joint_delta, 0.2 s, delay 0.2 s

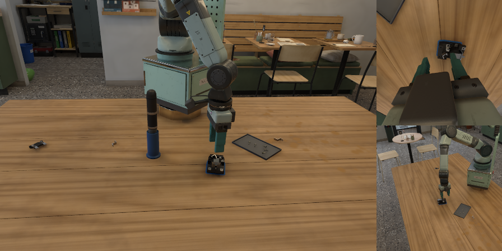R joints -34 55 32 111 -56 31 -34, 229 350 72, -1 -1 -100, 65 76 -1, 54. Camera 868 742 508, -70 -55 -45, -63 77 3

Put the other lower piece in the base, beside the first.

R511508503482505509479500
